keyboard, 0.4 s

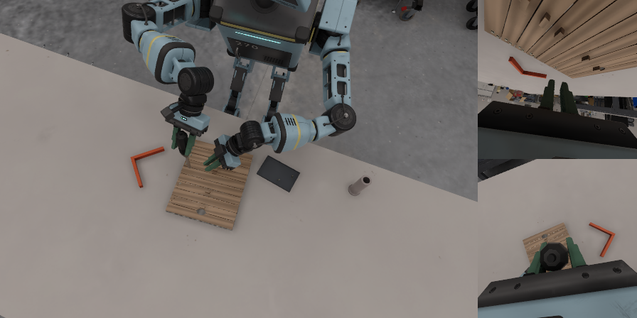R -135 754 393, -24 84 -49, -90 0 45, 35. L -67 933 416, -69 68 -22, 30 -1 -95, 13. Base. Camera 1811, 4 90 43, 100 -5 0

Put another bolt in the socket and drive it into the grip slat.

R> a11 f17 s5 x35 L> d87 f21 s2 i2 e2 l8 x2
